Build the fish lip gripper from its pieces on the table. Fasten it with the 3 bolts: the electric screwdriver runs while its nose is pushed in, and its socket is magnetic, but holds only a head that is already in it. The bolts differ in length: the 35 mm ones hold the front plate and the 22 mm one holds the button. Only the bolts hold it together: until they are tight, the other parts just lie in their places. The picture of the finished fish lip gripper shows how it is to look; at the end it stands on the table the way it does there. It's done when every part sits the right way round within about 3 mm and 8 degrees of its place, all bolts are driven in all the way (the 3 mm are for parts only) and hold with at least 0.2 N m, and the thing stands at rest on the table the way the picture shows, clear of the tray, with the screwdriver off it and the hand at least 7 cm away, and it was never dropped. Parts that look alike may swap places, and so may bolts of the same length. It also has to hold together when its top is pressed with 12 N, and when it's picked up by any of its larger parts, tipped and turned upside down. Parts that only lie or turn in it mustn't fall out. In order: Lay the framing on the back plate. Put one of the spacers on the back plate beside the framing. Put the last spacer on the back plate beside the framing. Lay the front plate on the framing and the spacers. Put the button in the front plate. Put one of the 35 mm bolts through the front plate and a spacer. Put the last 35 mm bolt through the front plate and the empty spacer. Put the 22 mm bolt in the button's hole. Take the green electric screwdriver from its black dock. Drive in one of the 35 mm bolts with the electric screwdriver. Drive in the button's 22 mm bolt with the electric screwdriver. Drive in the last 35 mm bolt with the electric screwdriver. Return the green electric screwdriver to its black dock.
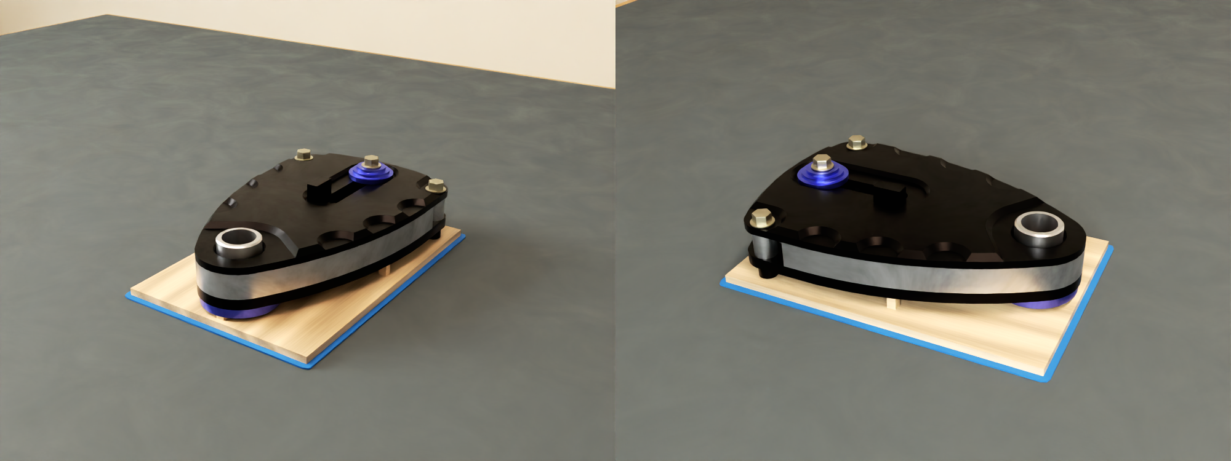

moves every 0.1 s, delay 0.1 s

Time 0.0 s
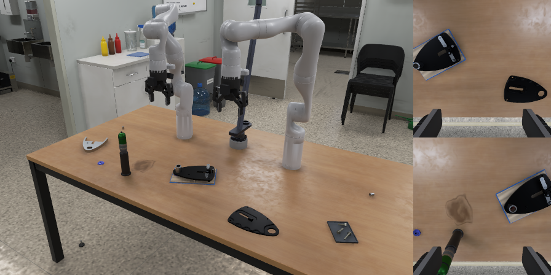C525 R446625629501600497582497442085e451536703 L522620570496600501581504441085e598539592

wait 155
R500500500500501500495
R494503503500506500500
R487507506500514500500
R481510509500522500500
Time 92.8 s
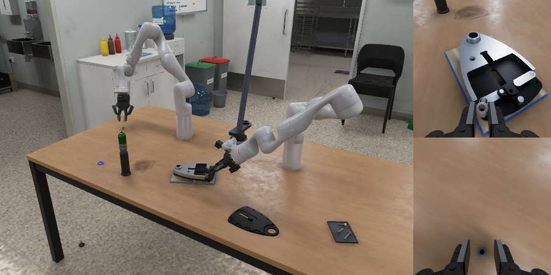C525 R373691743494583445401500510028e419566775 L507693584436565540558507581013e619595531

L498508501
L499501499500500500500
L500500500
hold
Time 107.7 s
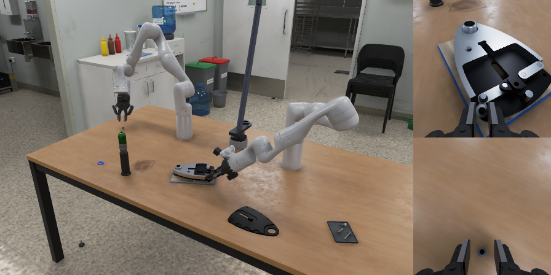C525 R373691743494583445401500510028e419566775 L505700585436565541559507581013e615604527

L501500500
hold
hold
hold
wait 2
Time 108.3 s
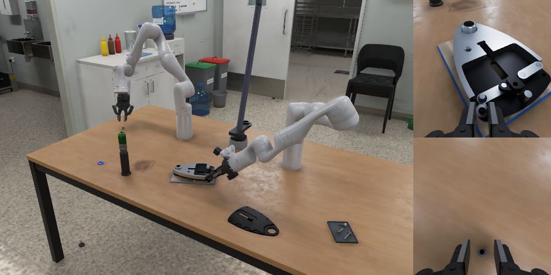C525 R373691743494583445401500510028e419566775 L506700585436565541559507581013e616604527

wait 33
L500501500500500500515
L500501500500500500507
hold
hold
hold
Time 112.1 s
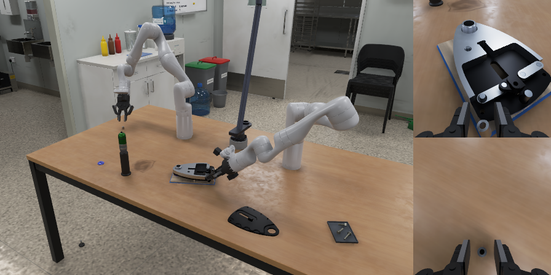C525 R373691743494583445401500510028e419566775 L506700585436565541559507581029e616604527

hold
hold
hold
L500499500
L500493500
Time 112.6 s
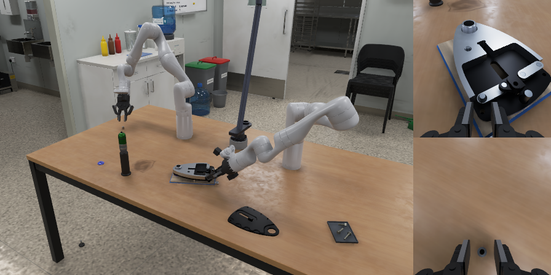C525 R373691743494583445401500510028e419566775 L506700585436565541559507581021e616604527

L499485500
L499479500
L499478501
L500485501
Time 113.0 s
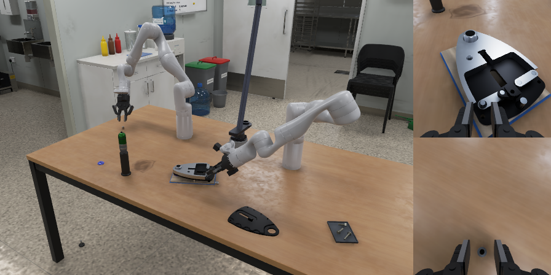C525 R373691743494583445401500510028e419566775 L505694585436565541559507581021e617599529

hold
hold
hold
hold
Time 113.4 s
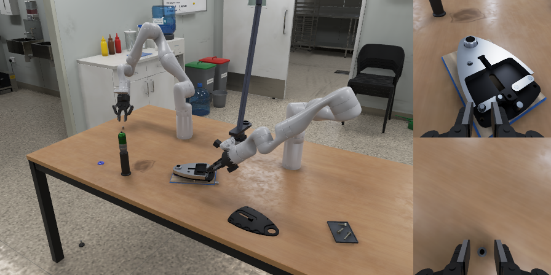C525 R373691743494583445401500510028e419566775 L505691585436565541559507581021e618596530

hold
hold
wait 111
L500500500499505499508
L502499500497512497500e486492502
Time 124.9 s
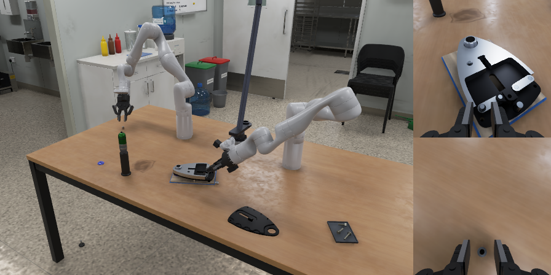C525 R373691743494583445401500510028e419566775 L505691585436565542559507580021e618597530

L502498501496518495500e474485505
L502498501495522494500e464481507
L502498501494524494500e458481509
L503497501493526495500
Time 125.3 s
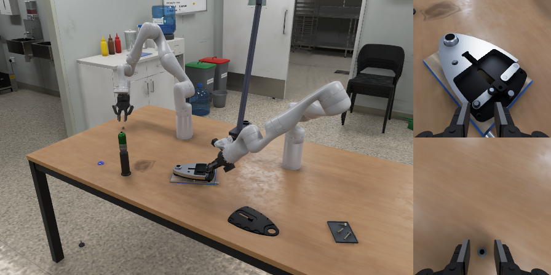C525 R373691743494583445401500510028e419566775 L506691585451571551576507564029e608592532

L503498501492527495500
L503499501491527496500
L503499501491527496500
L503498500491528497500
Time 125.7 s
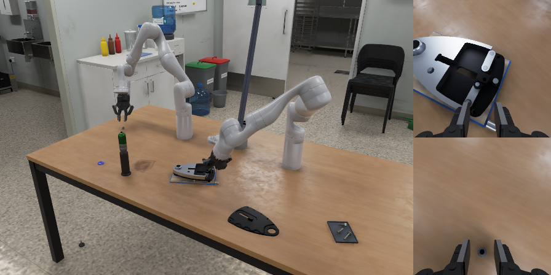C525 R373691743494583445401500510028e419566775 L508689585479580556596507526029e592588535

L503498500491528498500
L503498500490527499500
L503499500490527500500
L502498499490527501500
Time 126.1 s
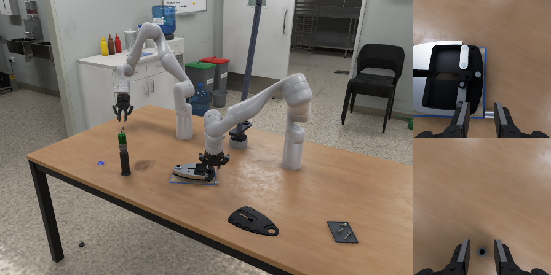C525 R373691743494583445401500510028e419566775 L509688584501587549599507486029e577587539

L503498499491527502500
L502498499491527503500
L502498499491527503500
L502497500492527504500
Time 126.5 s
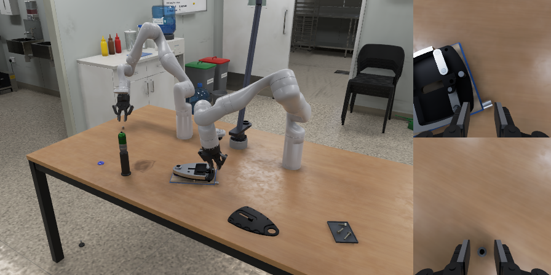C525 R373691743494583445401500510028e419566775 L509687584514593534585506448029e568584545

L503498499492527505500
L502499499493527506500
L501497500494527507500
L501497499495526508500
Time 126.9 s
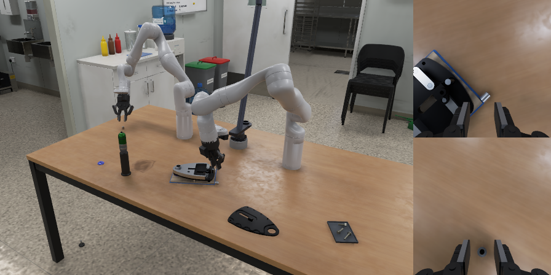C525 R373691743494583445401500510028e419566775 L509686583516597518557505418029e564580549

L501499500495526508500
L501500499496526508500e510498497
L501501500497526509500
L502504500498526509500e515504490
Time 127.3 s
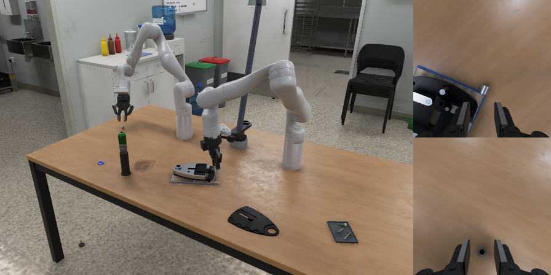C525 R373691743494583445401500510028e419566775 L509686583509599507521505402029e567578550

L501507501499525508500
L501513500500518506500
L500515500500510504500
L500510501500505502500
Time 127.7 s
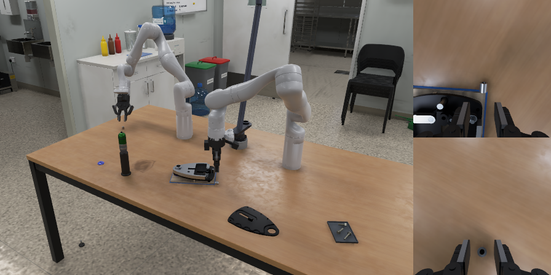C525 R373691743494583445401500510028e419566775 L509690584500600504489504401029e572580546

hold
hold
hold
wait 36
L500502499500500502500
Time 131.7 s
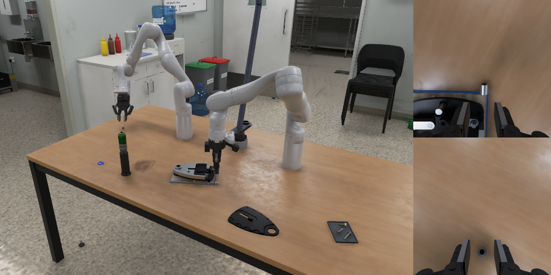C525 R373691743494583445401500510028e419566775 L509691584499600504487504401029e572581545

L502506498500500510500
L504509498501500517500
L504508499502501517500
R500500500 L502506500502501514500
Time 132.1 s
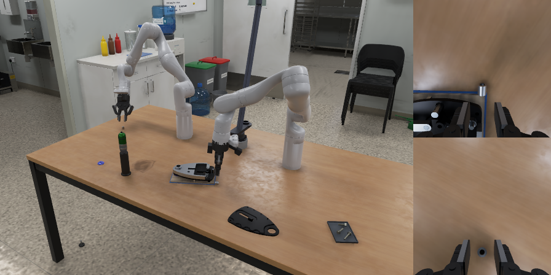C525 R373691743494583445401500510028e419566775 L510693583487599504487502401029e579580543

L501506500501501513500
L502506500501501512500e522498497
L503506500501501512500
L503506500501500512500e522513489
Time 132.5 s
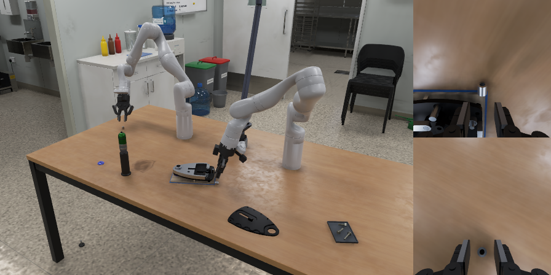C525 R373691743494583445401500510028e419566775 L511696583468595506485502401029e590581540

L504507500501500511500e524528480
L503507500501500510500e525537477
L502507499501500510500e526544476
L501509500501500509500
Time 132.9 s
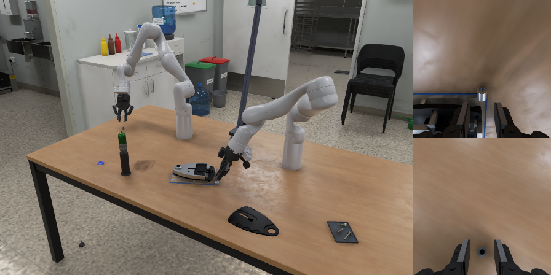C525 R373691743494583445401500510028e419566775 L512698583456589508484501401029e600590533

L501513499500500507500e512534486
L500512500500500504500
hold
hold
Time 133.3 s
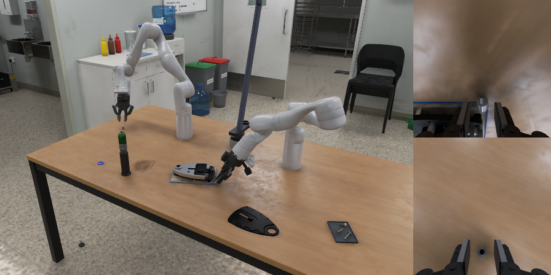C525 R373691743494583445401500510028e419566775 L513703583445583509484500401029e606604527

hold
L500500500
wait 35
L500501500
L500503500
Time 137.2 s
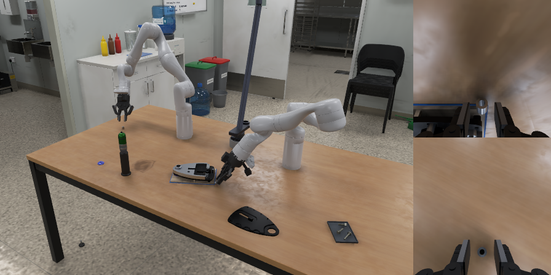C525 R373691743494583445401500510028e419566775 L513703583445583509484500401029e605605526

L501505501500499500500
L500505500
L500504500
hold
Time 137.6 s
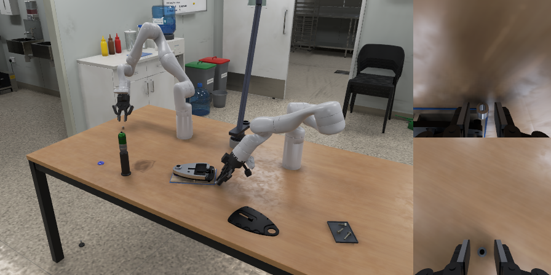C525 R373691743494583445401500510028e419566775 L513705583445583508485500401029e605607526

hold
L500502500500500500482
hold
hold
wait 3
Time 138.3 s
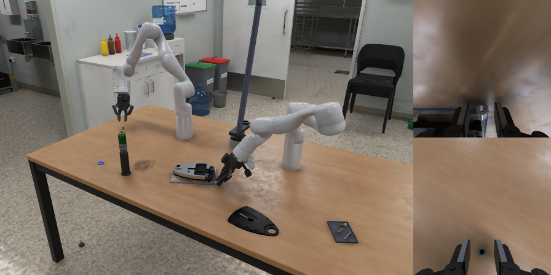C525 R373691743494583445401500510028e419566775 L513705583445583509485500401028e605608526

L500502500
hold
hold
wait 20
L500499500
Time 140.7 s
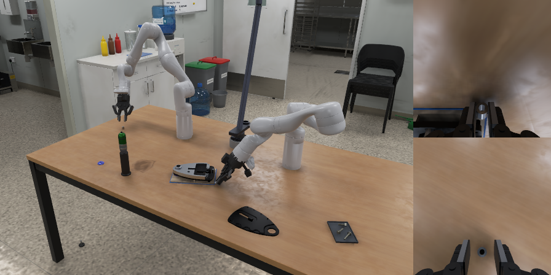C525 R373691743494583445401500510028e419566775 L513705583445583508485500401013e605607526

L499486500500499499500
L499473499500497498500
L499471499500494495500e489442525
L499476500500490492500
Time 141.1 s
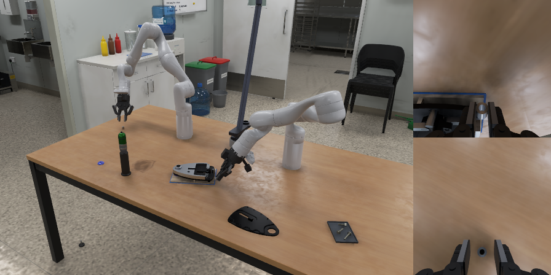C525 R373691743494583445401500510028e419566775 L513698582447584506488500401013e605599529

L498478500500488491500
L498483500501487490500
L497488499502486490500e478478518
L498490499502485489500e478494507
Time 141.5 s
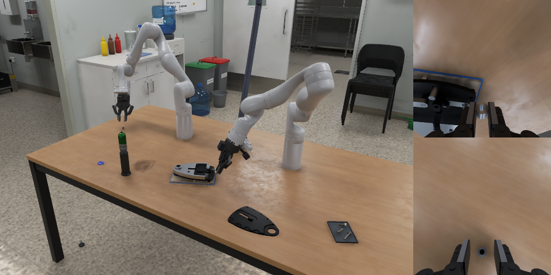C525 R373691743494583445401500510028e419566775 L512690582458591498506501400013e596578541

L498492499503483487500e474503502
L498493499504480486500
L498495499506479485500
L498495499507478485500
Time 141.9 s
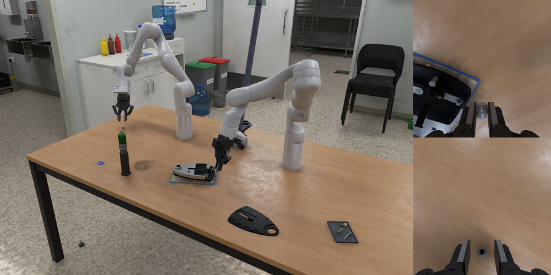C525 R373691743494583445401500510028e419566775 L512686581476597494533503406013e586576544

L498496500509478485500
L498497500510478486500
L497498500511478487500
L497499500512478488500
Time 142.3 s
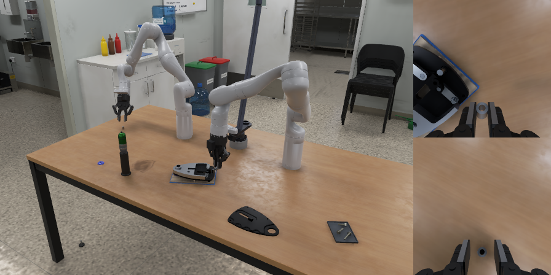C525 R373691743494583445401500510028e419566775 L511684581497600503562504422013e577577546

L497499501513478489500
L497499501513478490500
L496500501514478492500
L496500500515478493500
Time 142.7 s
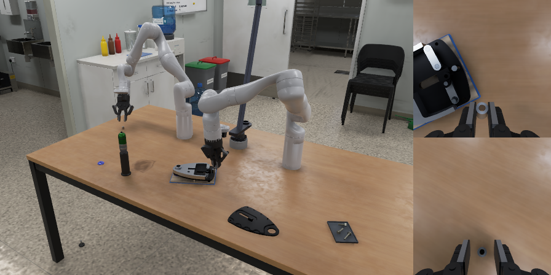C525 R373691743494583445401500510028e419566775 L510684582508597523585505447013e572584543

L496500500515477494500
L496500500516477496500
L496502501516478497500
L496502500516478498500
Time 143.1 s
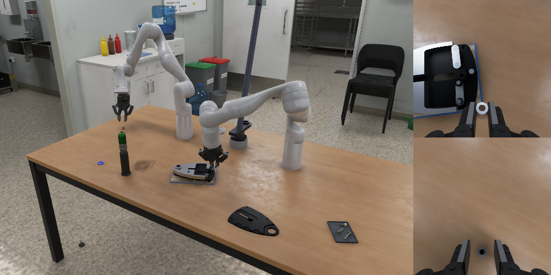C525 R373691743494583445401500510028e419566775 L509684582504589546598506479013e576592537

L495503501517478500500
L495504500517477502500
L495506500516477503500
L495507500516478504500
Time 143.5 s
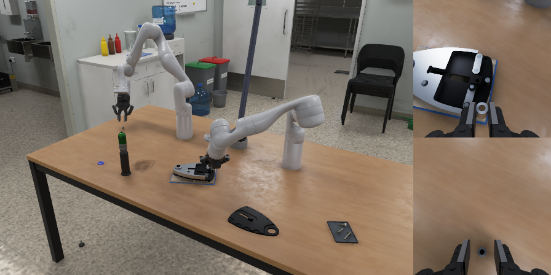C525 R373691743494583445401500510028e419566775 L507686583486575565599507513013e588602529

L495510500515478506500
L496514500514479507500
L497517500510484505500
L499519500506491503500
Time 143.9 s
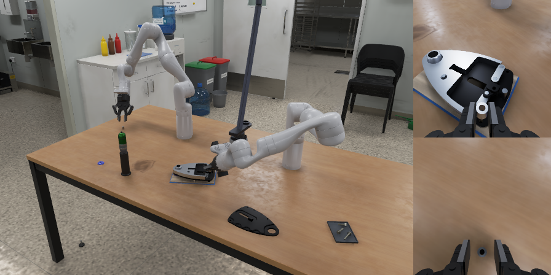C525 R373691743494583445401500510028e419566775 L505691584461559571590507544013e606616523

L499513501502496502500
hold
hold
hold
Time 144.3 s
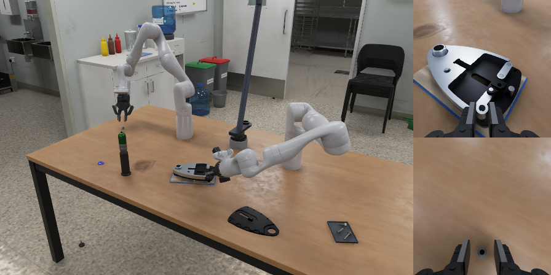C525 R373691743494583445401500510028e419566775 L505695584455555570587508549013e611624522

hold
L500500500
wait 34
L501502500
L502506499
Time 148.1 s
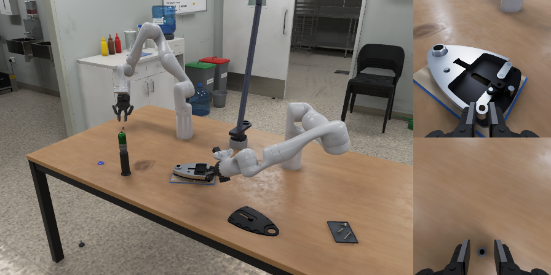C525 R373691743494583445401500510028e419566775 L505695584455556570587508549013e611624522

L502508499
L500508498
L500506499
L500505500
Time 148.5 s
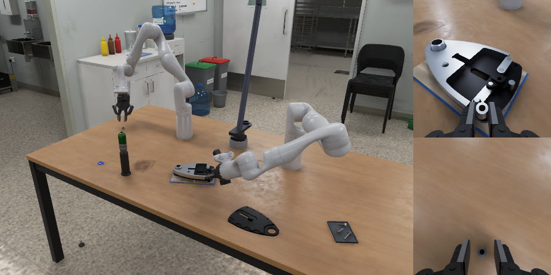C525 R373691743494583445401500510028e419566775 L505699583455556570587508549013e611626522

L500504501
hold
hold
hold
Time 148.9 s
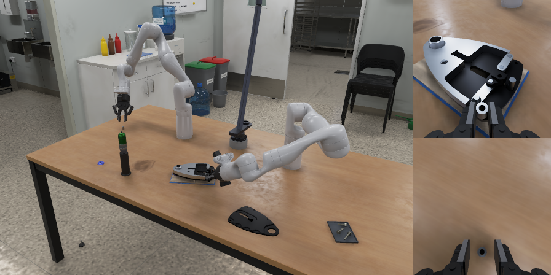C525 R373691743494583445401500510028e419566775 L505700583455556570587508549013e611627522

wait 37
L500501500
L499502501
L499502502
L499502502
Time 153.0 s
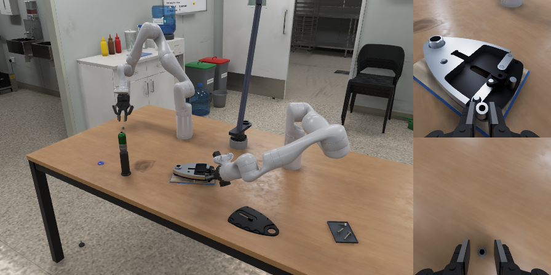C525 R373691743494583445401500510028e419566775 L505700584455556570587508549013e611627522

hold
L499502501
hold
L500502500
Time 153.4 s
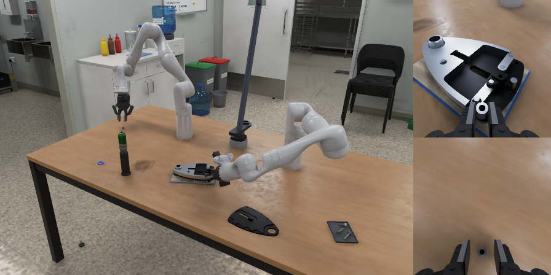C525 R373691743494583445401500510028e419566775 L505701584455555570587508549014e610628522

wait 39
L500501500
L501499499
hold
L500500499
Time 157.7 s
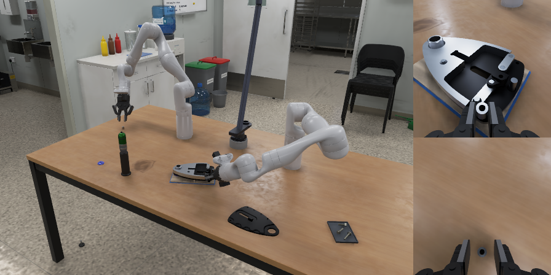C525 R373691743494583445401500510028e419566775 L505701584455555570587508549013e610628522

hold
L500502500
hold
hold
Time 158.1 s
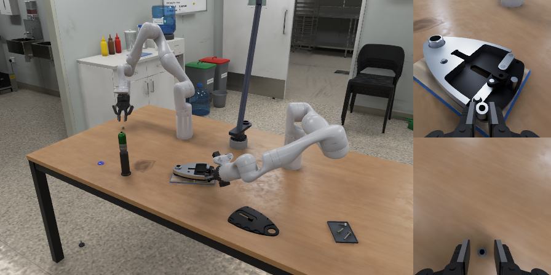C525 R373691743494583445401500510028e419566775 L505701584455556570587508549013e610628522

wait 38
L500501500500500500515
L500501500500500500507
hold
hold
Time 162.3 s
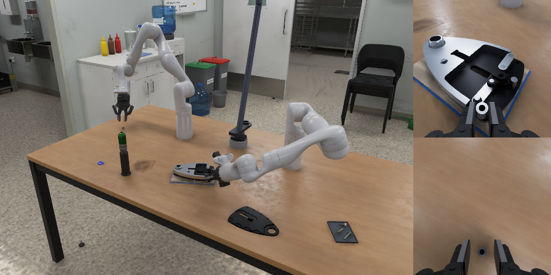C525 R373691743494583445401500510028e419566775 L505701584455555570587508549021e610628522

hold
hold
hold
L500495500
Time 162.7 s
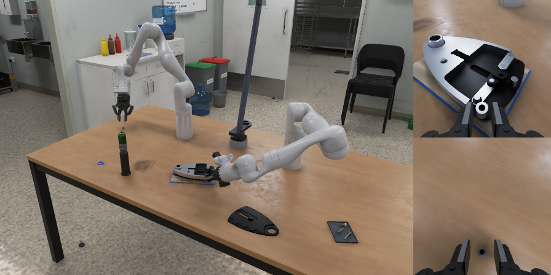C525 R373691743494583445401500510028e419566775 L505701584455555570587508549021e610628522

L500487499
L500481499
L500479500e503488502
L500484501
